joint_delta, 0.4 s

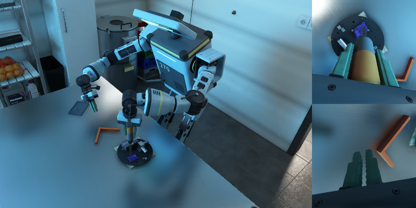R joints 77 38 -62 70 98 -71 -3, 571 -192 74, 0 61 -79, -37 73 57, 8. L joints 107 35 -78 71 83 -97 -104, 607 263 233, 0 0 -100, 65 -76 0, 34. Torso joints 447. Base. Camera 1127 1029 1113, -53 -60 -60, -77 64 5

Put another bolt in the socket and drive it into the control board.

R552498449462413452146501 L480502496498490520494466 B500500500
